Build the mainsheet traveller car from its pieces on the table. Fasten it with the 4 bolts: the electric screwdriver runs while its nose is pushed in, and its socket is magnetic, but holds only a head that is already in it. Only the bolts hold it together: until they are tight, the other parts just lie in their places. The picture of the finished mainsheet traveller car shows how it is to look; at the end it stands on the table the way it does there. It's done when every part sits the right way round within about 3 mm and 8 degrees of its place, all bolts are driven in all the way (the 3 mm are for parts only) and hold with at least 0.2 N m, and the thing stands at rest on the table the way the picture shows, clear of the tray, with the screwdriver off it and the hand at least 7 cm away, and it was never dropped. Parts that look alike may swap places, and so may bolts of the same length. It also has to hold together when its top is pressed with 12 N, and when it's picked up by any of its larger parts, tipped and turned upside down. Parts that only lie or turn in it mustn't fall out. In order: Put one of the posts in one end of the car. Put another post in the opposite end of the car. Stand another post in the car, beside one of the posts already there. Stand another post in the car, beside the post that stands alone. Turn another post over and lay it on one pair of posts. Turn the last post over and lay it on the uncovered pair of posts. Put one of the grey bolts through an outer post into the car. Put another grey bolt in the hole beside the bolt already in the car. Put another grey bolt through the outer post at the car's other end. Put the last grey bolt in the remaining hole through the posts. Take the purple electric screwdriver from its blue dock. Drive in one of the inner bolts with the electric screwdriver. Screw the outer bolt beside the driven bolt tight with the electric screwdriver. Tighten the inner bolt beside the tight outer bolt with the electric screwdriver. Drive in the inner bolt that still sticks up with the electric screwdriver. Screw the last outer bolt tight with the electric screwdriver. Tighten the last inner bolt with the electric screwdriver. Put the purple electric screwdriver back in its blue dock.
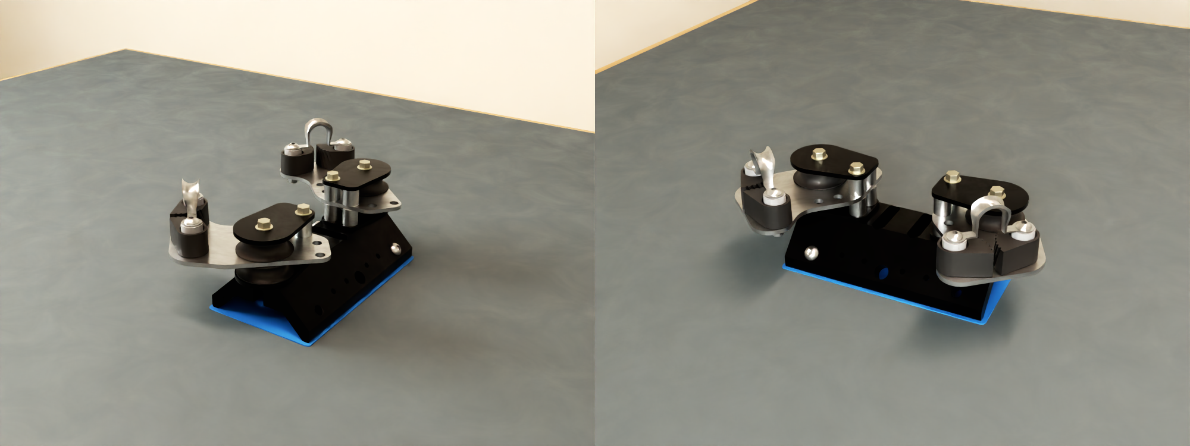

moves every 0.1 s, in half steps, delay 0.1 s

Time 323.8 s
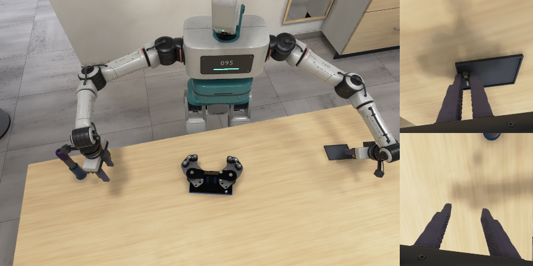C557 R408742361500600500507500600055e396684435 L675773399496587550400500492013e652697434

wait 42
L501498498
L501490498
L497478501
L488464505499500502500
L475456509496504507500
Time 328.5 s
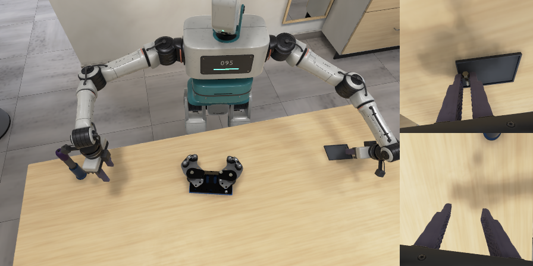C557 R408742361500600500507500600055e396684435 L675771399496587550400500492013e652696434

L457452513493506512500
L438450516490508518500
L426450519488510521500
L417454518487510523500
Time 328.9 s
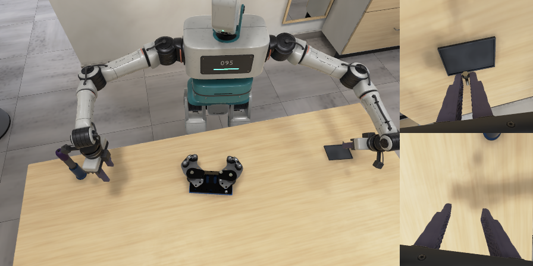C557 R408742361500600500507500600055e396684435 L666761401492589545400492497013e658692445

L411460513487512523500
L408462506486512522500
L405464502485512524500
L402466501483512523500
